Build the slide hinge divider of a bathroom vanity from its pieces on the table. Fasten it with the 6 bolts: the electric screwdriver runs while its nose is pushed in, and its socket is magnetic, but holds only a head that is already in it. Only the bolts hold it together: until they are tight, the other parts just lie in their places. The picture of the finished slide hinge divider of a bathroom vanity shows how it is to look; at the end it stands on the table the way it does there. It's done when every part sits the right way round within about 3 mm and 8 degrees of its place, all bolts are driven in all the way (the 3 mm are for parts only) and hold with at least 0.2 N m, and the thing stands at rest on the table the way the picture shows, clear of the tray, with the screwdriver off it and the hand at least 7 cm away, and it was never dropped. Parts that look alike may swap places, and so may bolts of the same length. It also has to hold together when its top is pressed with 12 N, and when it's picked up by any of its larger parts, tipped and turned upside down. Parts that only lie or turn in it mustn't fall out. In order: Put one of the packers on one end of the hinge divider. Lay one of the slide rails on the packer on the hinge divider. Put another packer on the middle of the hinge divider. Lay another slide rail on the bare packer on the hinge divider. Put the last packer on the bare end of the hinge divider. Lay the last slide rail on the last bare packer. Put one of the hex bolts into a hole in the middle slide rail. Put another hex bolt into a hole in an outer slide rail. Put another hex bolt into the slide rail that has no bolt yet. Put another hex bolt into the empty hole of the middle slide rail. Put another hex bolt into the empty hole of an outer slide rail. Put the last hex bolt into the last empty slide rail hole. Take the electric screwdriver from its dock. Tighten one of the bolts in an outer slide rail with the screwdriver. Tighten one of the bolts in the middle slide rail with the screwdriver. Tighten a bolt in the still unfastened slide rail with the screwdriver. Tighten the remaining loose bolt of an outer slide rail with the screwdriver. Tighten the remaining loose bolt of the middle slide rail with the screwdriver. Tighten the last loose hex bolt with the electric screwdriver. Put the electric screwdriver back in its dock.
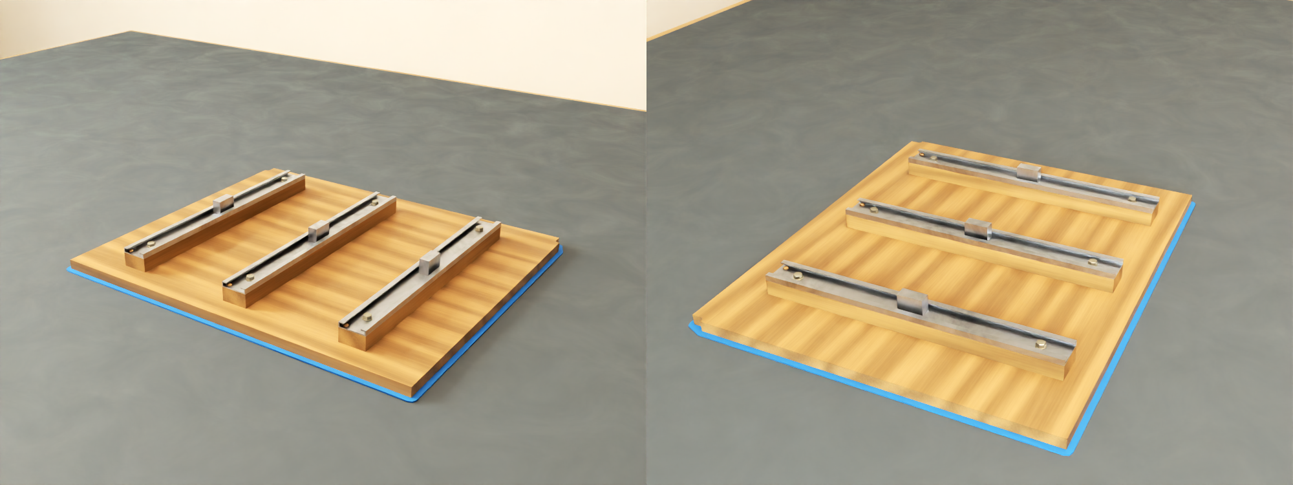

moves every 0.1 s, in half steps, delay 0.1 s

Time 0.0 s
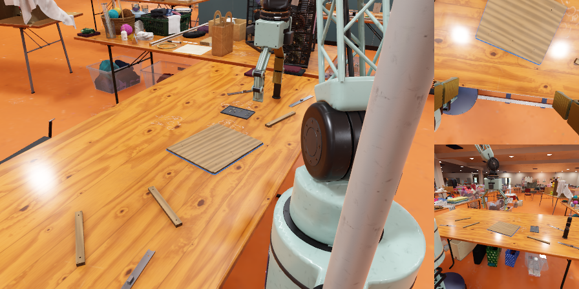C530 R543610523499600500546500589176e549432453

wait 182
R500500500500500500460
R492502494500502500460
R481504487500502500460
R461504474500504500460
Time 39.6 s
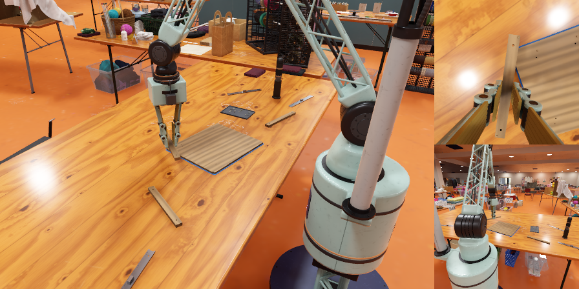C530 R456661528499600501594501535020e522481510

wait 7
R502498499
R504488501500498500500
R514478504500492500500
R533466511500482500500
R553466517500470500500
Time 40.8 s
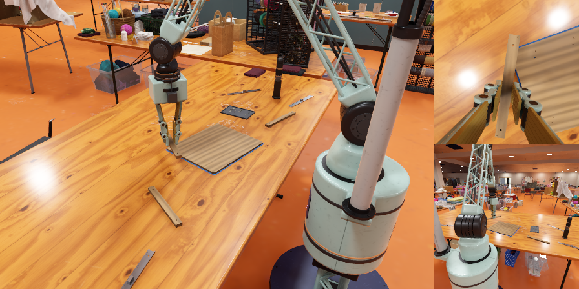C530 R458658529498600501592501539020e527478510

R577484525499458498500
R587516530499454498500
R577548527499460498500
R560562519501468498500
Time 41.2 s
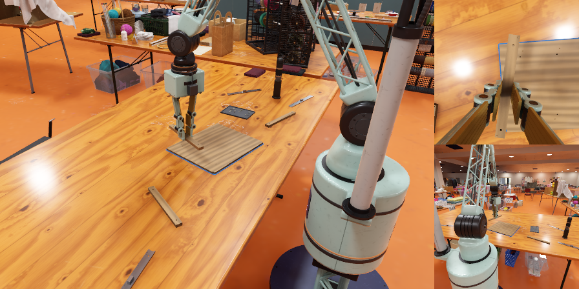C530 R475657535497600500575503566020e535474514

R536556510503480495500
R518536503
R504516501501498498500
hold
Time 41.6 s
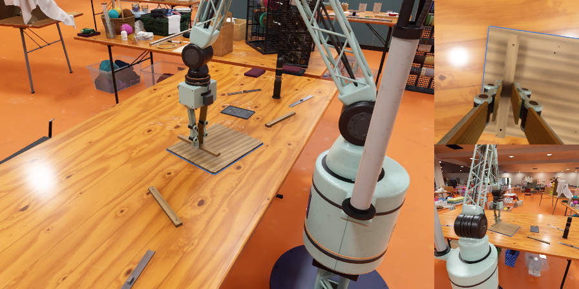C530 R482668537498600500567501574020e530478518

hold
hold
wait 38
R500504500
R498510501
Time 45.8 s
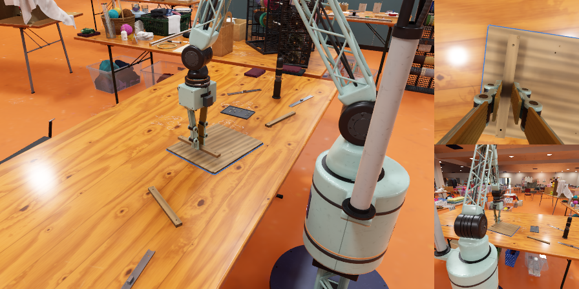C530 R482668537498600500566501575020e530478518

R496518501
R496524499
R498526499
R500520500
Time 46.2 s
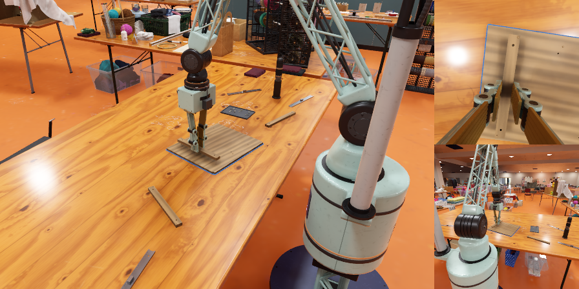C530 R481672537499600500567501575020e525481520

R500512500
R500506500
R502506499
R502506501
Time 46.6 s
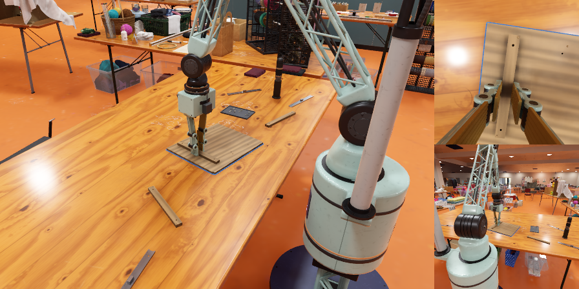C530 R481675537499600500567501575020e524482520

R501506502
hold
R502506499
hold
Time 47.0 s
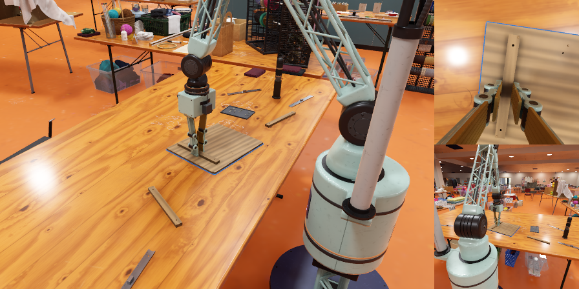C530 R481675537499600500567501575020e523482520

hold
hold
hold
hold
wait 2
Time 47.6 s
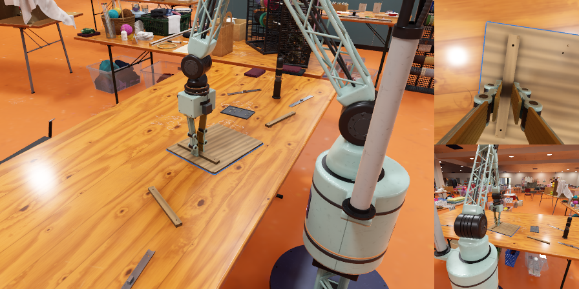C530 R481675537499600500567501575020e523482520

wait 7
R500506500500500500514
hold
R502504499
hold
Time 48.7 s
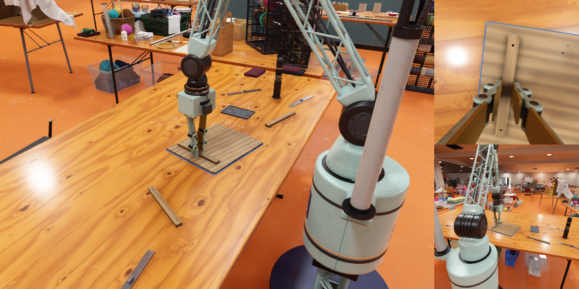C530 R481675537499600500567501575027e523482520

hold
hold
R499502498
R499498498
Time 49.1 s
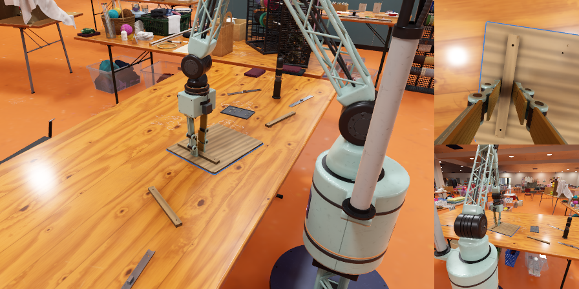C530 R481675537498600500567501575033e524482520

R500488500
R502466501
R502452499
R499458498
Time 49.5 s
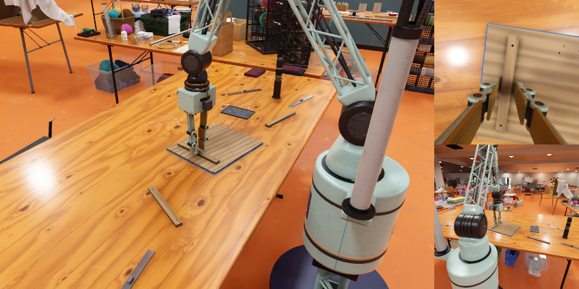C530 R481669537498600500567501575034e529478518

R496476499
R498490501
R500498500
hold
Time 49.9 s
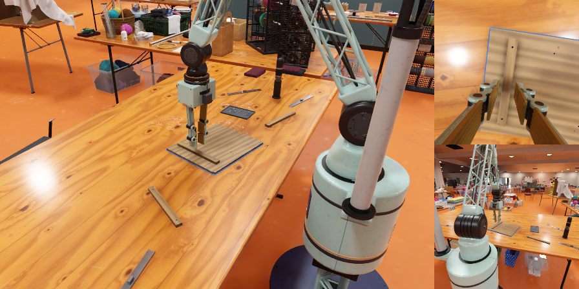C530 R481665536498600500567501575034e532477517

hold
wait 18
B500505500
B500511500
B500513500
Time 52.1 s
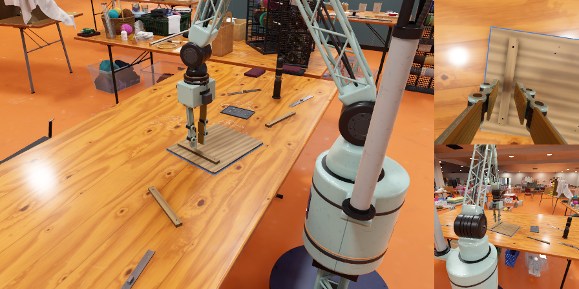C530 R480665535498600500567501575034e531477516

hold
hold
hold
hold
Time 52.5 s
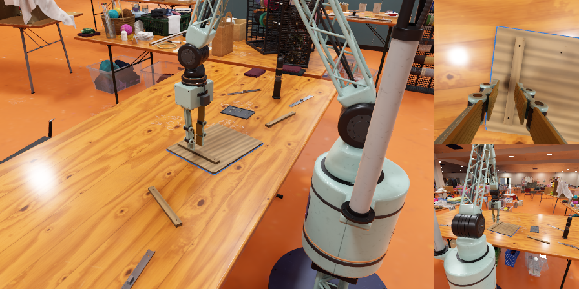C530 R479665533499600500567501575034e530477513

hold
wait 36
R499500498500500500516
R495500489
R487502477500498500500
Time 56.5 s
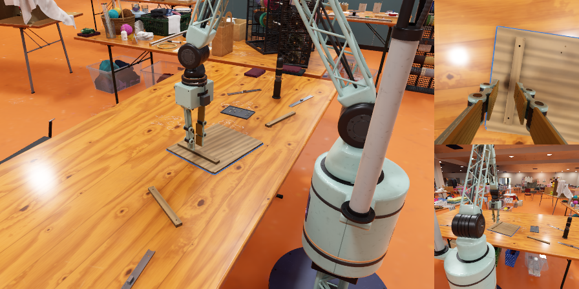C530 R479665532498600500567501575035e530477513

R478502456500496500500
R471502438500494500500
R462502424500494500500
R458502417498494501500
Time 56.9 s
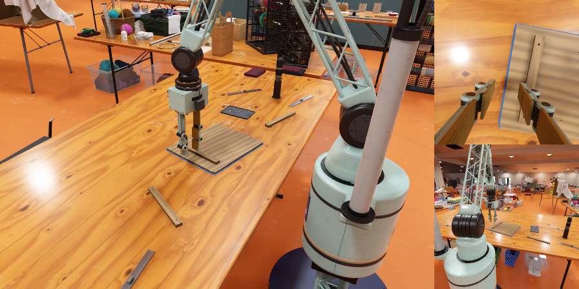C530 R474666522499600501564500577050e527477507

R457500413498492501500
R459496412498492501500
R458498410496492501500
R455498409494492502500
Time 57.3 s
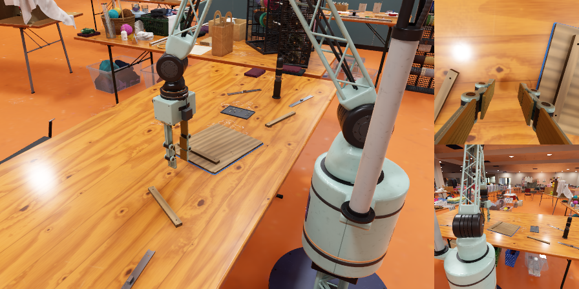C530 R463666500499600502559499580050e521479492

R455496409496492501500
R459492408496494501500
R461490407497494503500
R464490411494492502500
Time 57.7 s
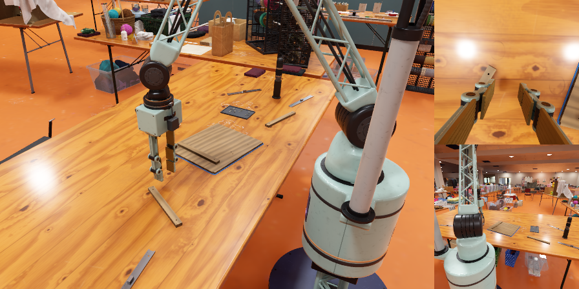C530 R454664480499600502555499583050e517481480

R469486413494492502500
R475482418496494501500
R480480414496494501500
R481482410496492501500
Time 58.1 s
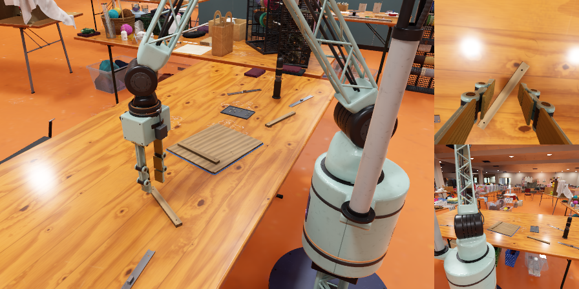C530 R449661463499600502551499586050e517481472

R486484406496492501500
R493486402496492501500
R499494400496494501500
R501500399496494501500
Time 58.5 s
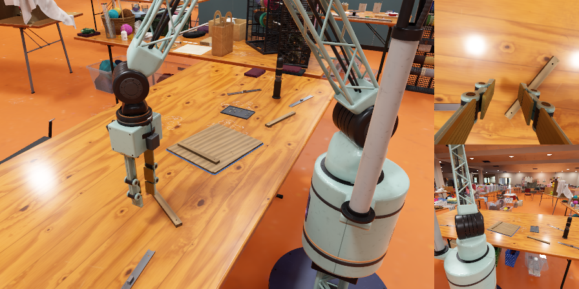C530 R447658442499600502546499589050e518481461

R502502397496492499500
R501500395496492499500
R501502399496492499500
R500504404496492499500
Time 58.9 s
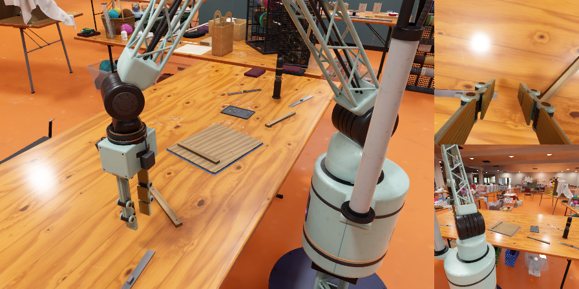C530 R447658417499600502541499591050e519485445

R498512404496492501500
R497524403496494501500
R500536410496494499500
R500538425496494499500
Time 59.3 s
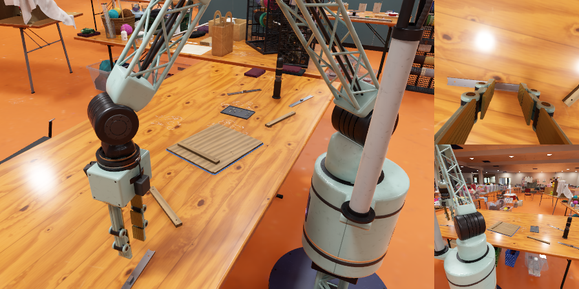C530 R447662399499600502536499593050e517488436

R501534448496496501500
R501524468
R500510487
R501502496
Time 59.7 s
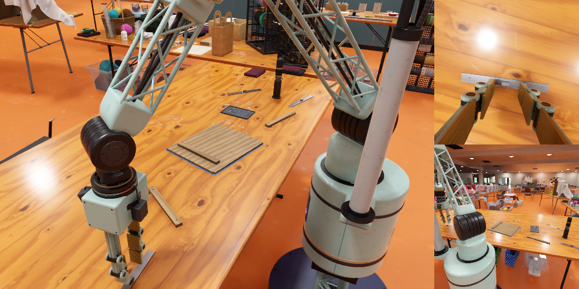C530 R447668388499600501534499594050e514495427

hold
hold
hold
hold
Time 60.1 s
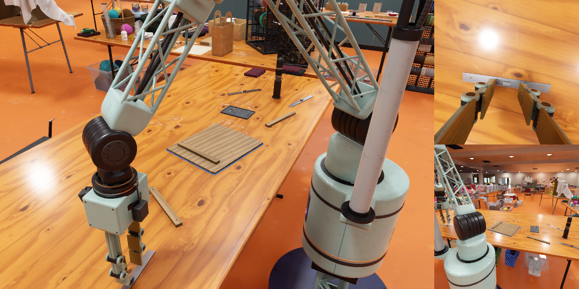C530 R448668388499600500534501594050e514494427

hold
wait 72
R500500500498500501482
R499510502
R497524505500500500500
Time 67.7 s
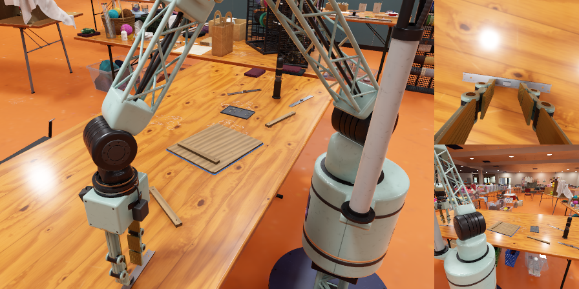C530 R448669388498600499534501594039e514494427

R497532503
R498530501
R499522498
R499514498
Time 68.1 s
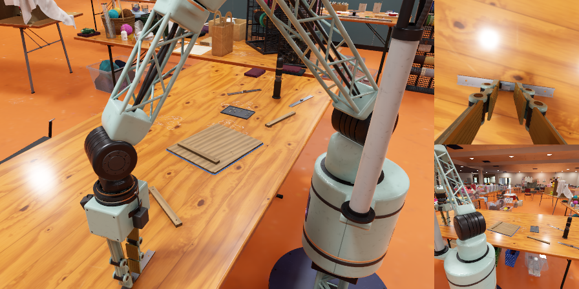C530 R447675389499600500534501594032e511497426

hold
R500502500
R502500499500500500468
hold
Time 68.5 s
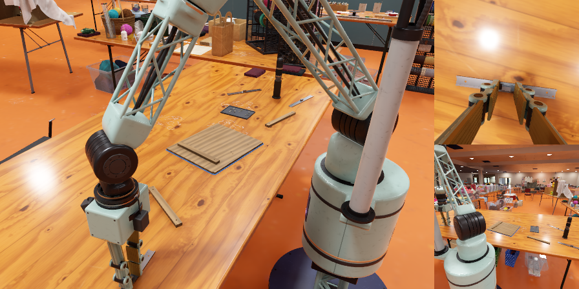C530 R447676388499600500534501594032e510498425

R500500500
hold
hold
hold
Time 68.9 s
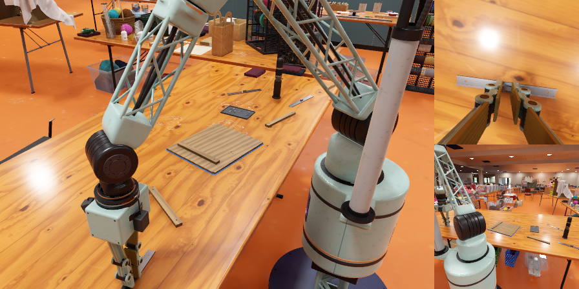C530 R447676388499600500534501594017e510498425

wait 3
R500496500
R500486500
R500472500
R498458499
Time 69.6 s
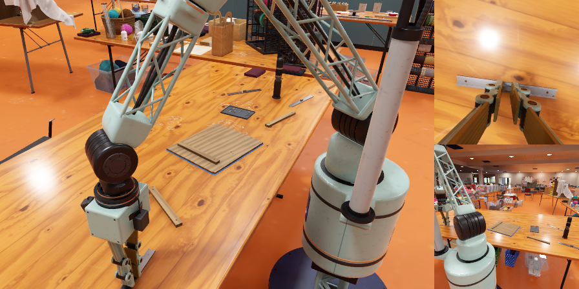C530 R447674388498600500534501594017e512497426

R498460499
R500474500
R500488500
hold
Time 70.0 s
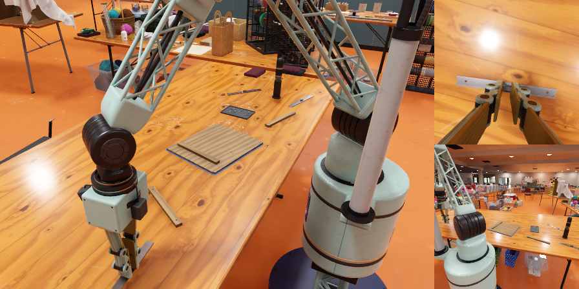C530 R447667388498600499534501594017e515494428

hold
hold
hold
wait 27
R497498509500498500500
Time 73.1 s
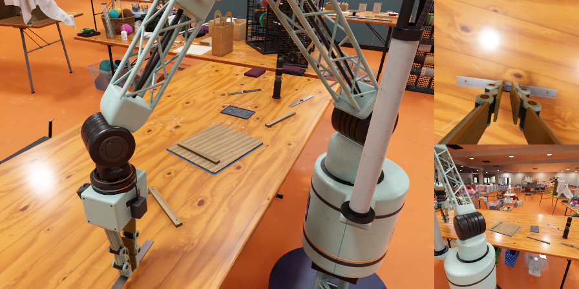C530 R447666388499600500534501594017e515494428

R494498523500496500500
R491500545500490500500
R484500565500486500500
R480498584500484500500
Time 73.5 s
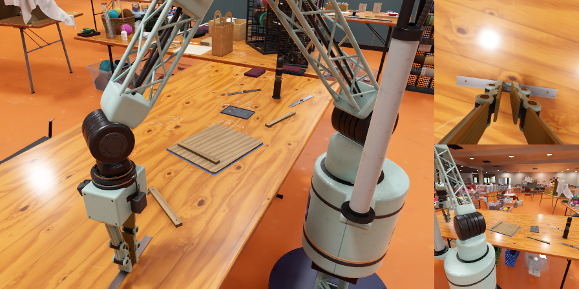C530 R446666393498600500530501595017e514493431

R478496592500482500500
R484492597502480499500
R489484595502480499500
R495480592504480501500
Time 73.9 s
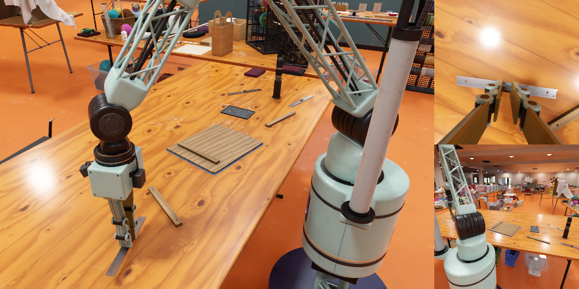C530 R441665416499600498514502599017e511489447

R498478590504480501500
R506478588504480501500
R514476588504480499500
R526476590504480499500
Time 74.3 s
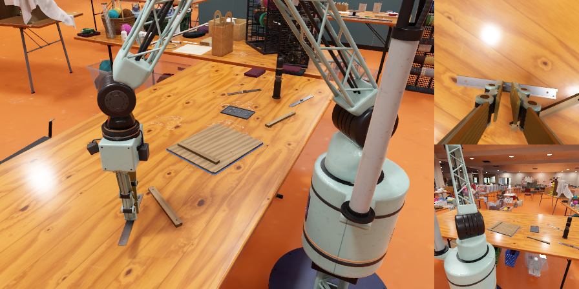C530 R441661434498600498501502600017e514486455

R532478597504478499500
R538480597502478499500
R541486594504478499500
R540488590506478498500
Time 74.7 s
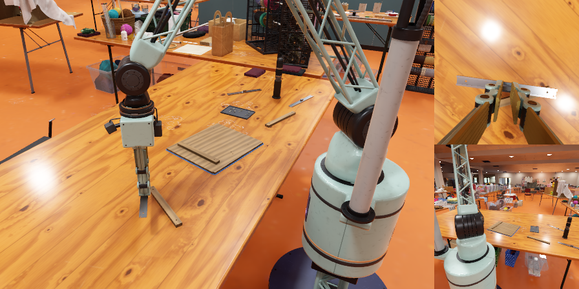C530 R447656455498600497484502599017e520479468

R533492588506478498500
R534496592503478497500
R539500595503478497500
R541498594504478499500
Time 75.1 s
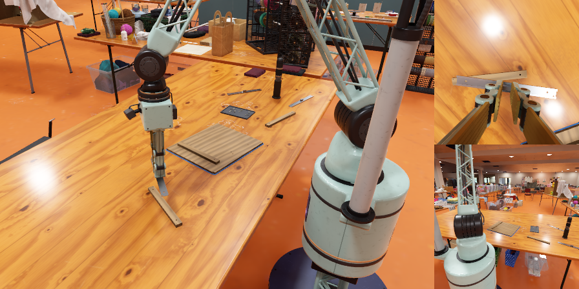C530 R456655478498600498465502594017e527475482

R539498593504478499500
R537498595506478498500
R534502596506478498500
R535504594505478496500
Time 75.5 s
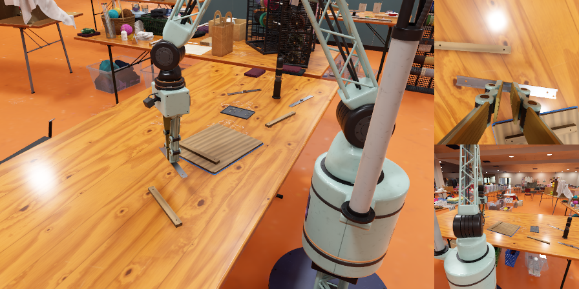C530 R464654499498600497450501586017e532472493

R538506591503478497500
R538510589504478499500
R531518589506478500500
R530530585506480498500
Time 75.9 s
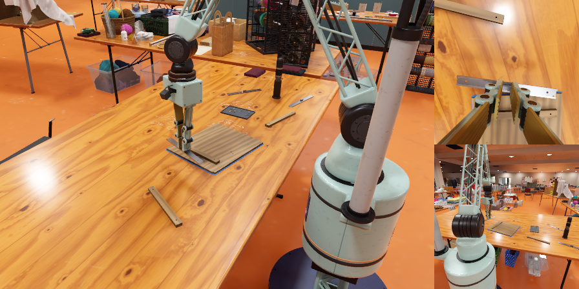C530 R472656519498600497435501576017e534473504

R533536580505482496500
R525532561504486499500
R516524537504490499500
R507512517
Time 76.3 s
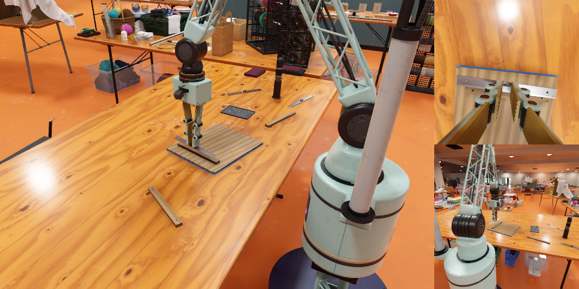C530 R478662534499600497427501568017e532475513

hold
hold
hold
hold
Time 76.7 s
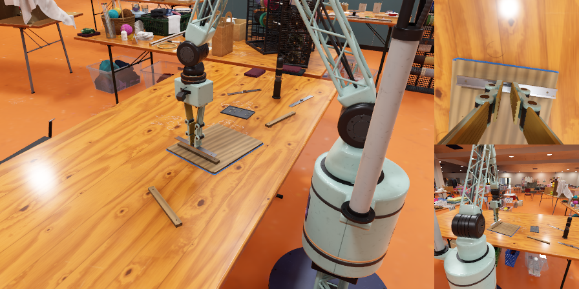C530 R478664536500600499426500567017e531476514

hold
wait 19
R503504503
R506510506
R511518509
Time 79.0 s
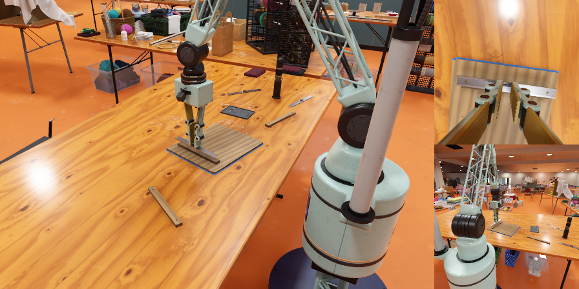C530 R479665536500600499426501567017e530476514

R514520510
R509520510501498502500
R506514505
R501510502502500499500
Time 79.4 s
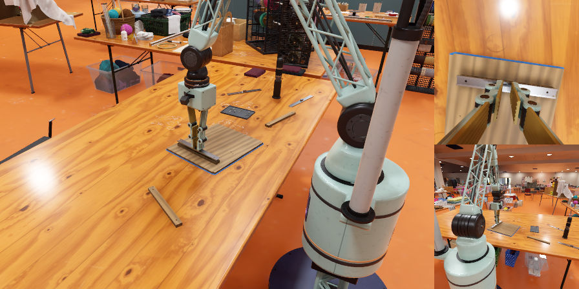C530 R481669538499600499425500566017e528479517

R498508501
R500508500
R502506501
hold
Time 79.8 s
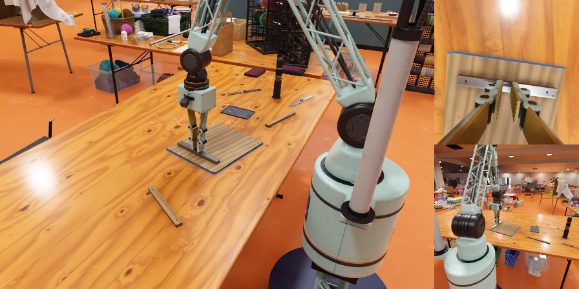C530 R481671538500600499425500567017e527479517

R502504499
hold
R500504500
hold
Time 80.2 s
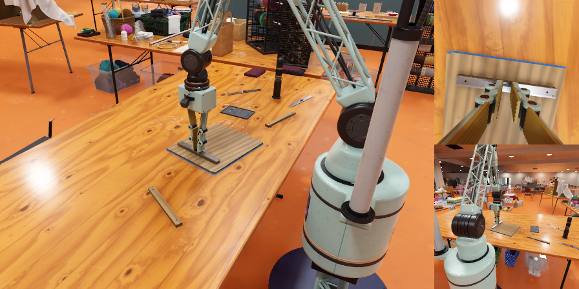C530 R481671539500600499425500567017e526480518

hold
hold
hold
hold
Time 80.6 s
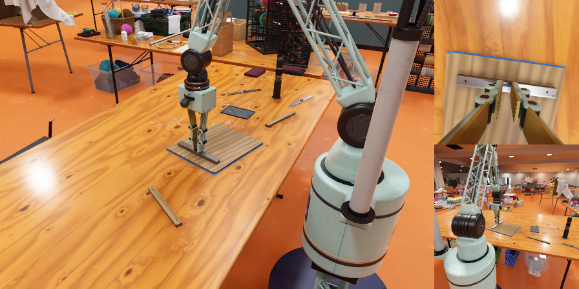C530 R481671539500600499425500567017e527480518

hold
hold
hold
hold
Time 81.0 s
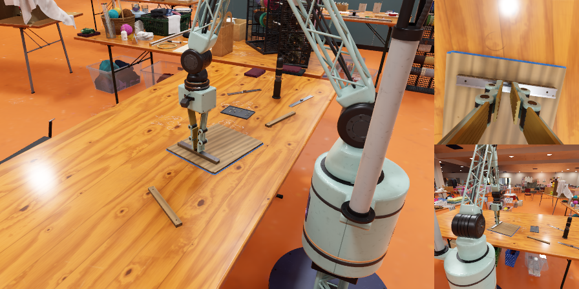C530 R481671539500600499425500567017e526480518

hold
hold
hold
R500504500500500500517
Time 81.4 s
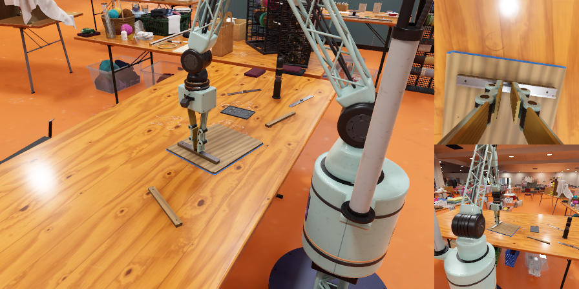C530 R481671539500600499425500567017e526480518

hold
hold
hold
R499502498
